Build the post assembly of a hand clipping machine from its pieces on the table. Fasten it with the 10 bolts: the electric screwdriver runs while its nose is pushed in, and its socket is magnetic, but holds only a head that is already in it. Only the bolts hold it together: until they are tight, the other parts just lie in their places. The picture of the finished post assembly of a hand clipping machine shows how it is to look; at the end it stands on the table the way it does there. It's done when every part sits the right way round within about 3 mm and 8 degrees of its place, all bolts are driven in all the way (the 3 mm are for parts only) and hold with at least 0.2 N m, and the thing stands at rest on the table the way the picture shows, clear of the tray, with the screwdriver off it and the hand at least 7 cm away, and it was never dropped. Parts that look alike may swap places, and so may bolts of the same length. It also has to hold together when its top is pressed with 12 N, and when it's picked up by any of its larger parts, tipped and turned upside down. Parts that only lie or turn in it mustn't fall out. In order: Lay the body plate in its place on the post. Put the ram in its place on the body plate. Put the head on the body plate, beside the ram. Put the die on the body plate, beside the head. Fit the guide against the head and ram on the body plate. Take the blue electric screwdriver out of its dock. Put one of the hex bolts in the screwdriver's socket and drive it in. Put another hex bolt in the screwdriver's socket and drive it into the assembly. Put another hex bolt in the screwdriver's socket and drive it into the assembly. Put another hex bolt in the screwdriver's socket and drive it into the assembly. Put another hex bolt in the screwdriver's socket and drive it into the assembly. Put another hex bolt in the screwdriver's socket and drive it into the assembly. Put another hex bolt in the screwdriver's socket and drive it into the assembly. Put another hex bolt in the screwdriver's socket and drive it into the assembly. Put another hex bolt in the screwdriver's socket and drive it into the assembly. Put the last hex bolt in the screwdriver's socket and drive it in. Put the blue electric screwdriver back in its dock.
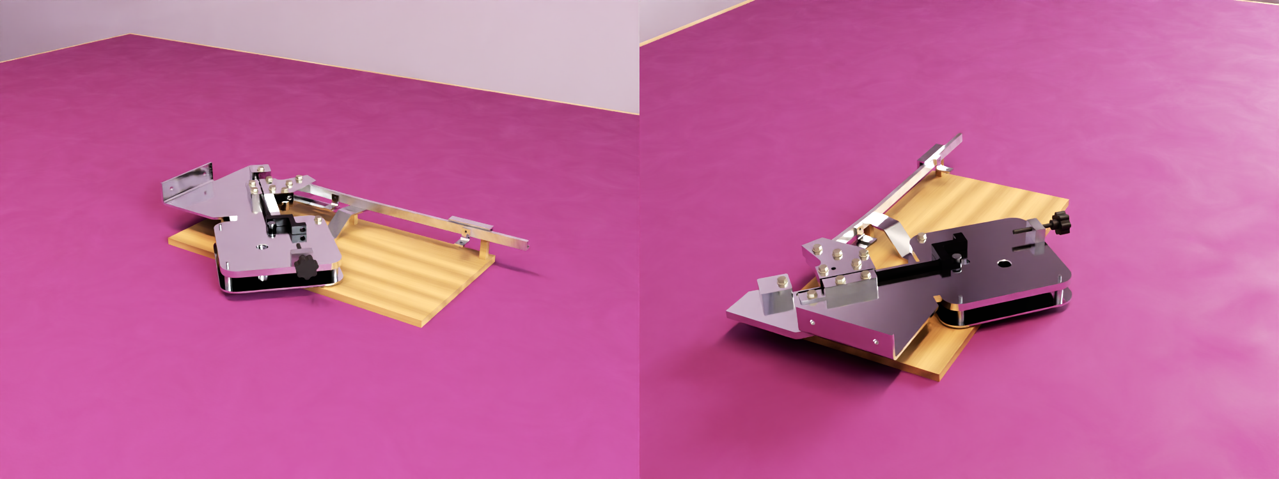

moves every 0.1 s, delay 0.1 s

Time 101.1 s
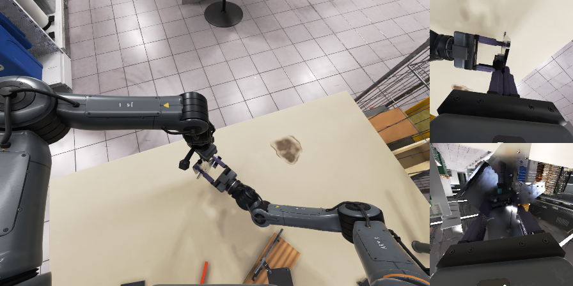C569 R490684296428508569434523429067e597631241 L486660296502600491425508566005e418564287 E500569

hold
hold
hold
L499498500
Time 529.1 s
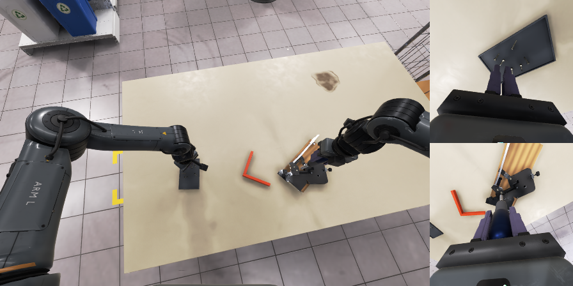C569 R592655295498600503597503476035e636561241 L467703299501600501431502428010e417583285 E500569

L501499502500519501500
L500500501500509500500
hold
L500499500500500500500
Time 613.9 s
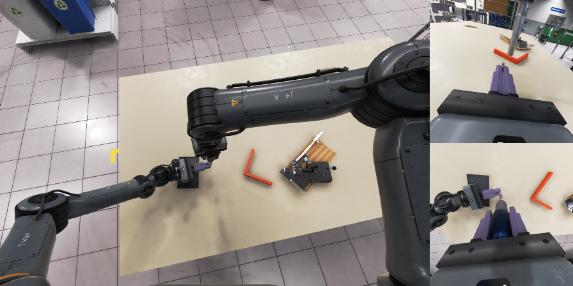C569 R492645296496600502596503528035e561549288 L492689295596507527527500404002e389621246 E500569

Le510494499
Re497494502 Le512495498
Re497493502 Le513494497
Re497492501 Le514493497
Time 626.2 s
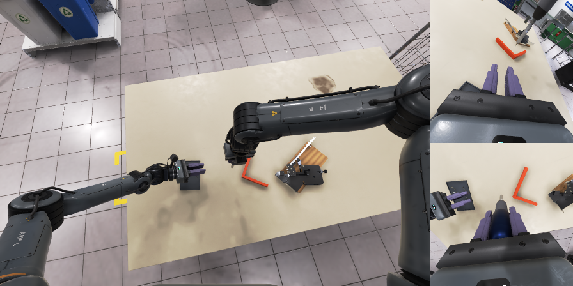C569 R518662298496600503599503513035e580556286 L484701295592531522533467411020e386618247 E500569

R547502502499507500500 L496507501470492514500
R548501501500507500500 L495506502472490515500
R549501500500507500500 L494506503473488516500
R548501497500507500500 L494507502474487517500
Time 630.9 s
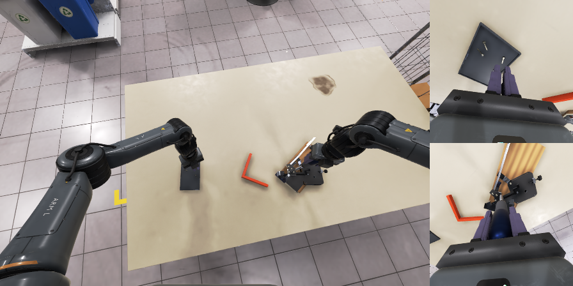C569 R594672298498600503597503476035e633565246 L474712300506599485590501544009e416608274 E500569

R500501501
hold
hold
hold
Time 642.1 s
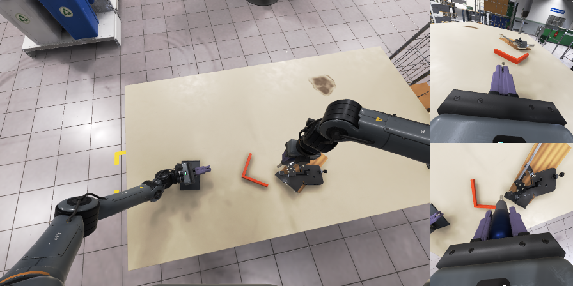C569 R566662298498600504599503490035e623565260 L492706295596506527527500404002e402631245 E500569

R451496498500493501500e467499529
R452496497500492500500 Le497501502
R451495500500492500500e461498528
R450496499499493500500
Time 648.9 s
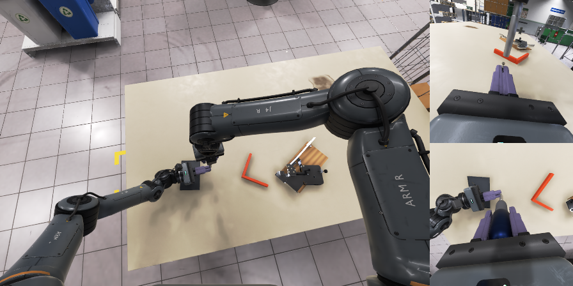C569 R490662298496600502596503527035e557562289 L492706296596506527527500404002e402631245 E500569

R500504500
R500502501
R500502501
hold
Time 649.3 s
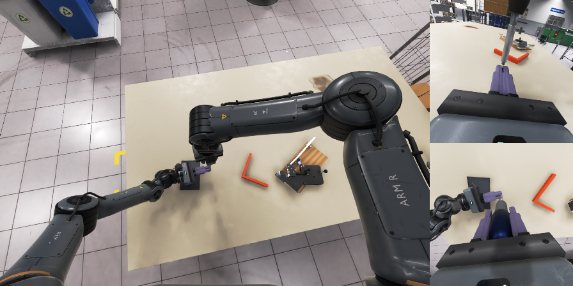C569 R490665298496600502596503527035e556564289 L492706295596506527527500404002e402631245 E500569

R499500499
R500501499
R501501499
R503501499 L500499501
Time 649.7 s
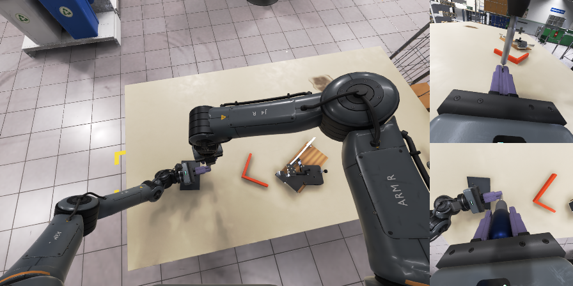C569 R490666298496600502596503527035e556564289 L492706295596506527527500404002e402631245 E500569

R503501500
R501500502500508500500
R499500503500518500500
R498501503500526500500
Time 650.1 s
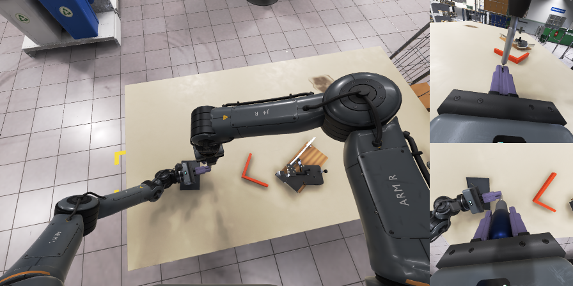C569 R491666298496600502597503523035e557565289 L492706296596506527527500404002e402631245 E500569

R497501502500530500500
R498501500501531500500
R498501498501532500500e501507500
R500501498500532501500 Le500500499
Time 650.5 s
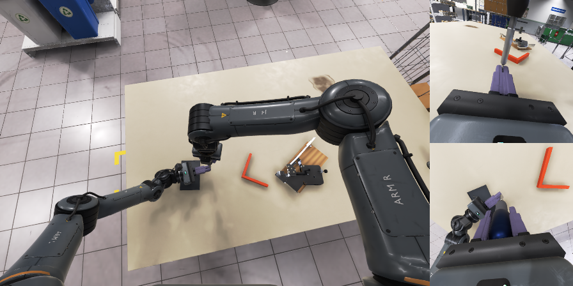C569 R491666299498600503598503480035e557569289 L491706296596507527527500404001e402631245 E500569

R501501498500532501500
R503501500500529500500e501499500
R503504501499525500500
R501502502499521500500
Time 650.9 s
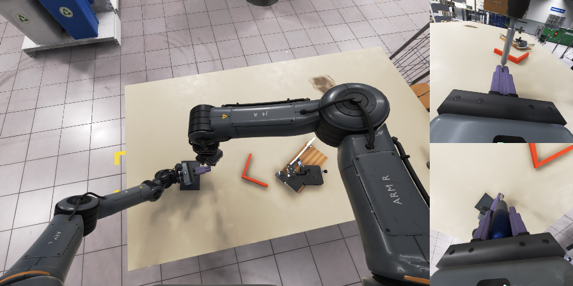C569 R492666299499600505578504437035e558570289 L492706296596506527527500404002e402631245 E500569

R499502503500518500500
R498502502500511499500
R497503501
R497503499501489500500
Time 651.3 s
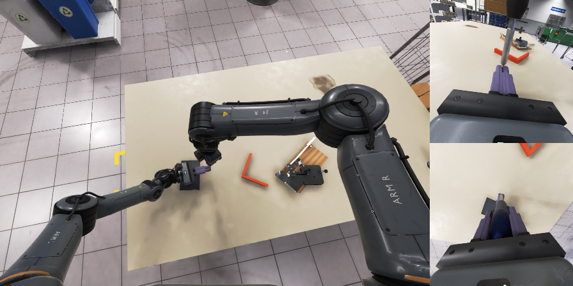C569 R492666299501600503559503419035e558571289 L492705296596507527527500404001e402631245 E500569

R499504497501475501500e498493500
R501503498500466501500 Le502499499
R503503499500461501500
R502503500500459501500
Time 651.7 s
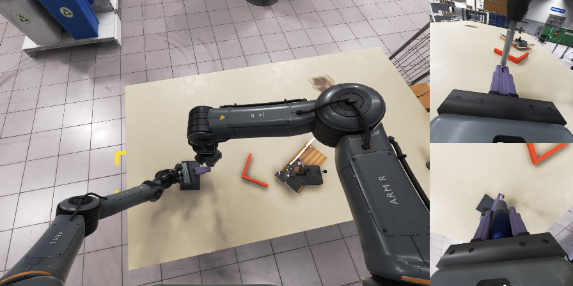C569 R491668299500600504580503440035e556570289 L492707296596507527527500404002e403631245 E500569

R501501501500459500500 L499497500500500499490
R501502501500462499500 L500498500
R500503501500465499500
R500503501500472499500 L500499500501500500507
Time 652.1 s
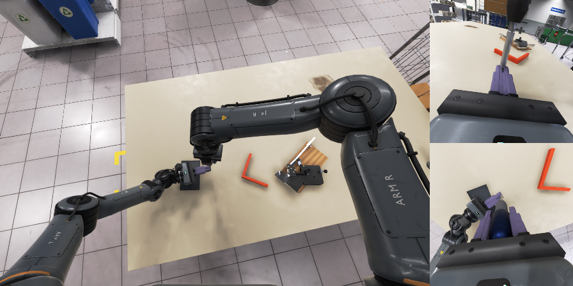C569 R491667298496600503600504495035e556565289 L492706296596506527527500404002e402631245 E500569

R499502500501479500500 L500498500501500500490
R500501500501488500500 L500498500500500499500
R501501500500495500500 L500499500500500499507
R501501501500498500500 L500499500
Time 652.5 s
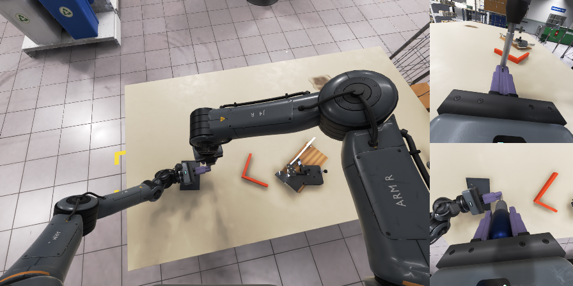C569 R490668298496600502597503526035e555563289 L492706296596507527527500404002e402631245 E500569

R500500501
R500500500
hold
hold
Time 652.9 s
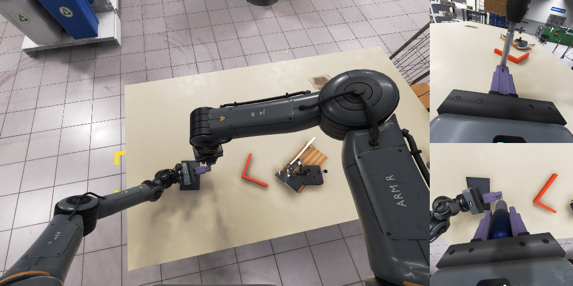C569 R490667298496600502596503527035e555563289 L492706296596506527527500404002e402631245 E500569

hold
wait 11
R500500501
R500496500
R501492500
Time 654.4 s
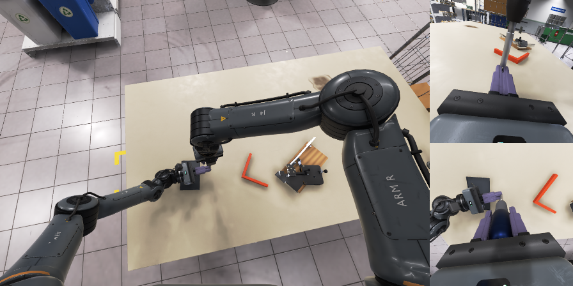C569 R490667298496600502596503528035e555563289 L492706296596507527527500404002e402631245 E500569

R501485498
R502479495
R502484495
R502493497
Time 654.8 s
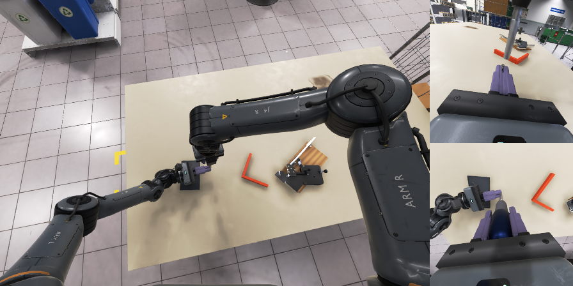C569 R491662297496600502596503528035e557559289 L492705296596506527527500404002e402631245 E500569

hold
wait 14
R500499500
R500500500
R499504503
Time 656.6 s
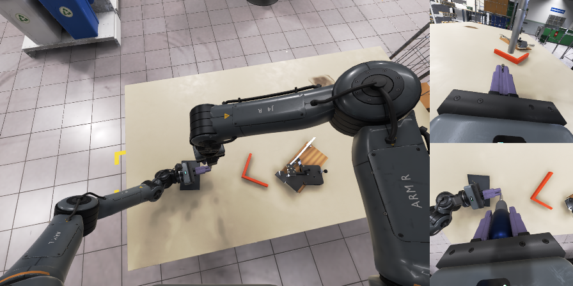C569 R491660296496600502596503528035e557558289 L492706296596506527527500404002e402631245 E500569

R498507505
R497509504
R498510502
R499508502
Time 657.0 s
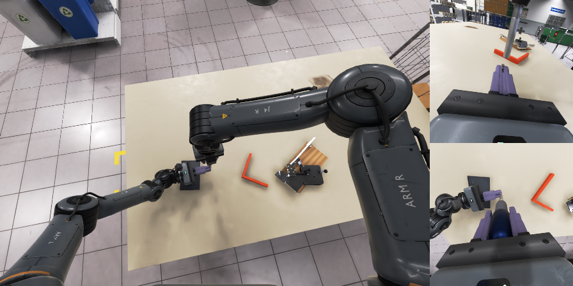C569 R490663297496600502596503528035e556560289 L492706296596506527527500404002e402631245 E500569

R500504502
R500502501
R500502500
R499502500
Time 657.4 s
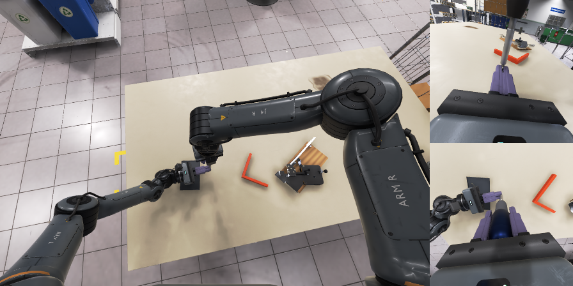C569 R490666298496600502596503528035e555562289 L492706296596506527527500404002e402631245 E500569

hold
R500499500
R501499499
R502499500
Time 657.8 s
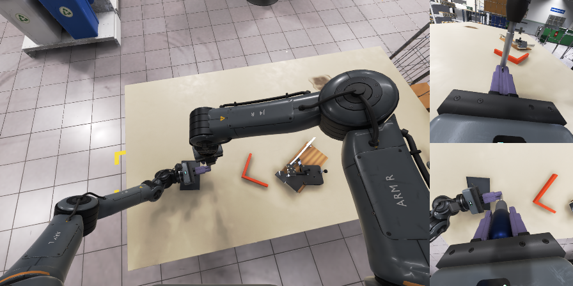C569 R490667298496600502596503528035e555563289 L492705296596506527527500404002e402631245 E500569

R502499501500502500500
R501499502500511500500
R500499503500521499500
R498499503500528499500
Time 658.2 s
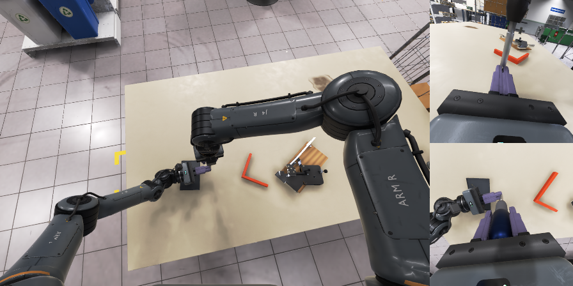C569 R490667298495600502598504521035e556564289 L492706296596506527527500404002e402631245 E500569

R497500502501531499500
R498500499501531500500
R499499498501531500500
R501499499501532500500e504506500
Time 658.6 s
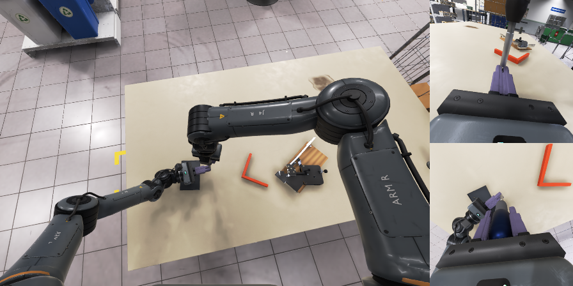C569 R490667299498600503597503476035e556568289 L491706296596506527527500404002e402631245 E500569

R502500500500531501500 Le500500500
R502499502500528501500
R502499503500524499500
R501501503500520499500
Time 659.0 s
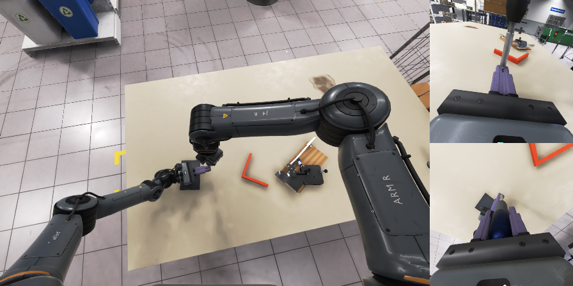C569 R492667299499600504576504435035e558571289 L492705296596506527527500404001e402631245 E500569

R499500503501516499500e498499500
R498500502501509499500e495494500 Le500500500
R497500501502499500500e494492500
R498500499502485500500 Le502499499
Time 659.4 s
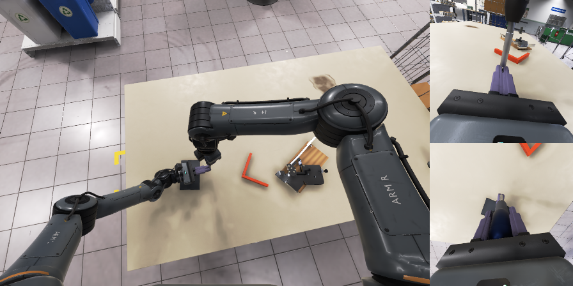C569 R492667299500600503559502419035e557571289 L491705296596506527527500404002e402631245 E500569

R500501498501473500500e497491501
R501501498501465501500 Le497501501
R502499499501461501500e502493500
R502500501500460500500 Le505498499
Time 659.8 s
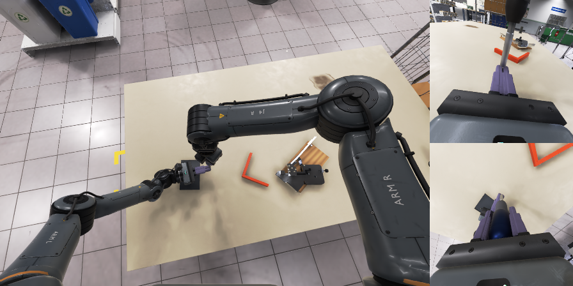C569 R491666299499600504583503445035e556566289 L491705295596507527527500404001e401630246 E500569

R502503501500461500500
R499501501500464500500e495489500
R498500502501468500500
R499501501501475500500
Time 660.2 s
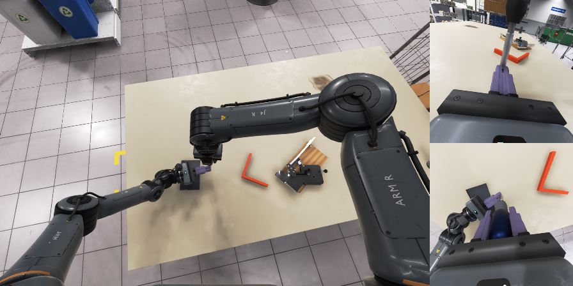C569 R490667299497600502600503500035e555564289 L492706296596506527527500404002e402631245 E500569

R500501499501483500500
R501501499501491500500
hold
R500500501
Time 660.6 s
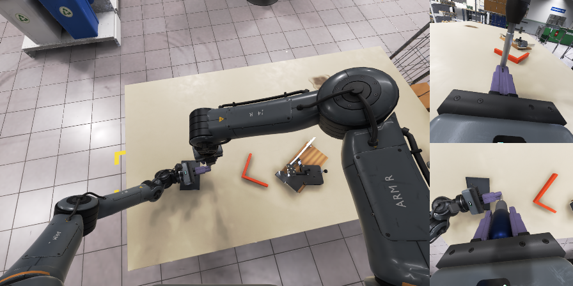C569 R490668298497600502596503528035e554561289 L492706296596506527527500404001e402631245 E500569

R500499500
hold
hold
hold
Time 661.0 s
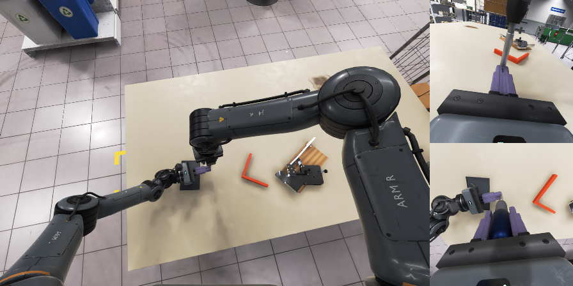C569 R490667298497600502596503528035e554561289 L492706296596506527527500404001e402631245 E500569

hold
hold
hold
hold
hold
L500500500500500500515
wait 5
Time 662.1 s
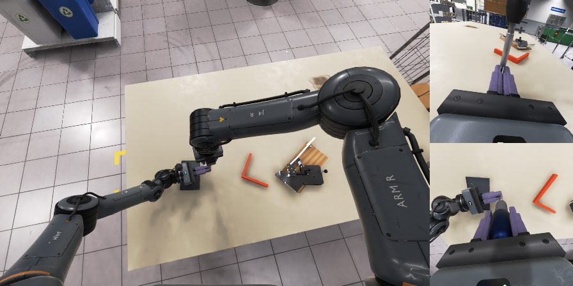C569 R490667298496600502596503528035e554561289 L492706296596506527527500404013e402631245 E500569

hold
hold
hold
hold
hold
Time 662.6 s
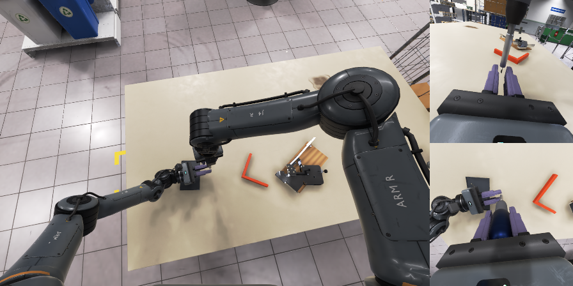C569 R490668298496600502596503528035e554561289 L492706296596506527527500404016e402631245 E500569

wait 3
R500497501
R500494501
R500490500
R501485498
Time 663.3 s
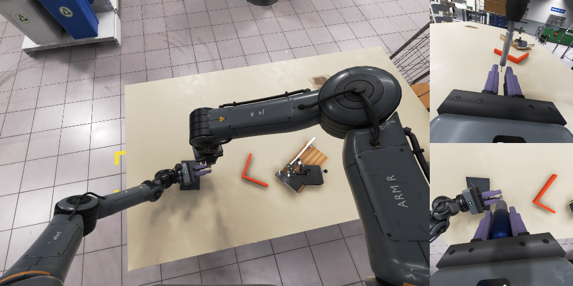C569 R490667298496600502596503528035e554561289 L492706296596506527527500404016e402631245 E500569

R502484496
R502488496
R502492497
R501496498
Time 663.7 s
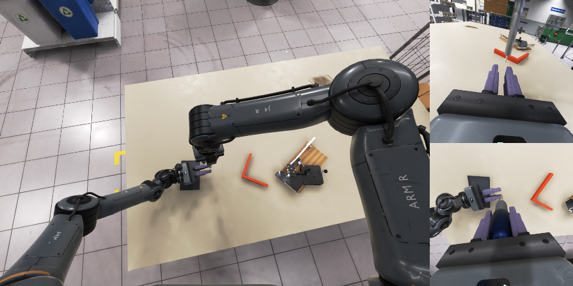C569 R491661297496600502596503528035e556557289 L492706296596506527527500404016e402631245 E500569

hold
hold
hold
hold
hold
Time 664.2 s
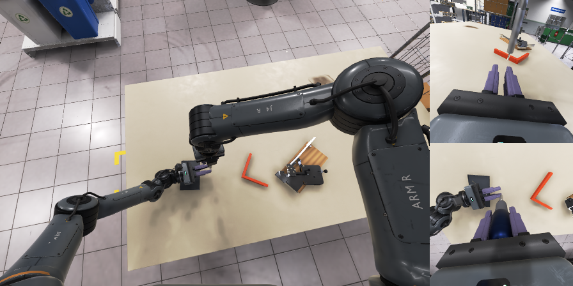C569 R491660296496600502596503528035e556557289 L492706296596506527527500404016e402631245 E500569

hold
hold
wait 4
R502499500 L499499500
R507499500500501500500 L498498500
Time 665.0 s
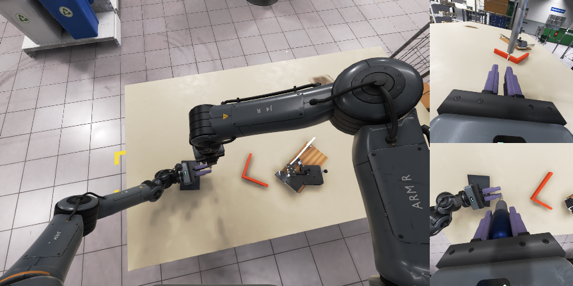C569 R491660296496600502596503528035e556557289 L492706296596506527527500404016e402631245 E500569

R515500500500503500500 L495495499
R528500499500504500500e525496499 L492491498
R539500498500505500500 L487488498500500502500
R544501498500506500500 L484489499501500509500
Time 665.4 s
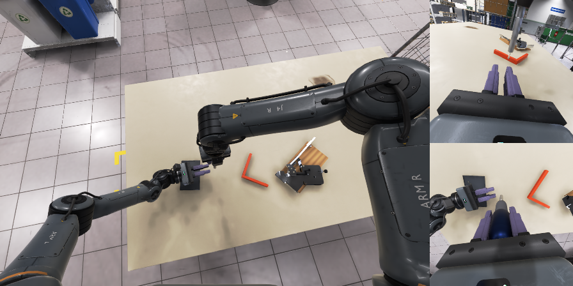C569 R498661296496600502597503524035e563556289 L489703295596506527527500404016e399629245 E500569

R546501498500507500500 L482493500502500517503
R546501497500507500500e542496490 L484500501503500522500
R547501497500507500500 L486507501503501525500
R546501497499507500500 L488509500502502527500
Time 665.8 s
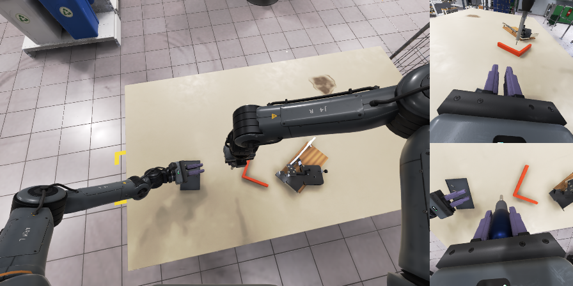C569 R518661295496600503599503514035e582555286 L483701295592527528526509404016e387615251 E500569

R546501498499507500500 L487509501502502527494
R545500498500507499500e538497481 L486508502502503527500
R546500498500507499500 L486507501501504527493
R546500499500507500500e542508473 L486506502500505527500
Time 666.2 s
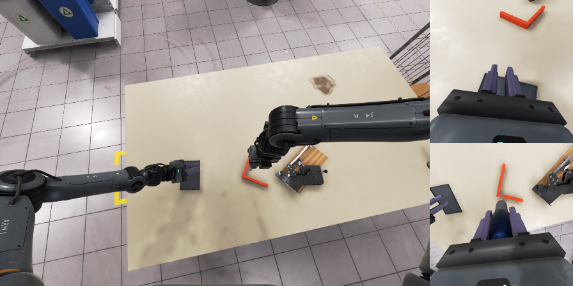C569 R539662294497600503600503503035e600554278 L477705295575561527517521404019e383603258 E500569

R547501499500507500500 L486507502499506527494
R548502498500507500500e541512466 L486507503498506526500
R549502497500507500500 L485506502498506526500
R548501497500507500500 L485505501497506526500
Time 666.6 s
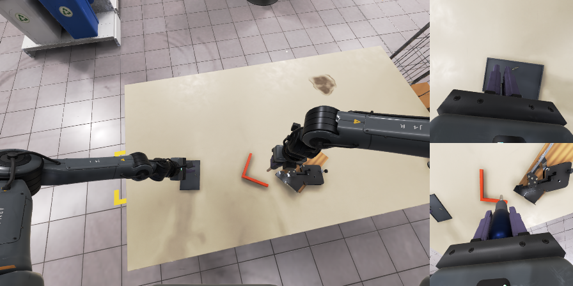C569 R559662294497600503600503493035e618558265 L471707295547586521499524403011e388594268 E500569

R547499498500507499500 L485504501496507526500
R547499498500507499500 L485504502495507526500
R544502497500506500500 L486504502494506525503
R539508496500506500500 L489503501494505522500
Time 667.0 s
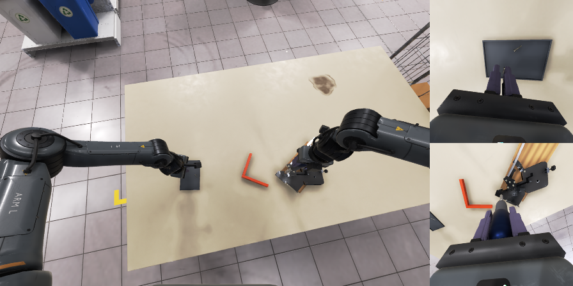C569 R580663293498600504598503482035e631560250 L464710296513598513481516403011e403590278 E500569

R529512497500504500500e511512479 L491502500495504518500
R514513499500502500500 L493501500496503512495e528503505
R503511499e501509499 L496501499497501507500
R499505501
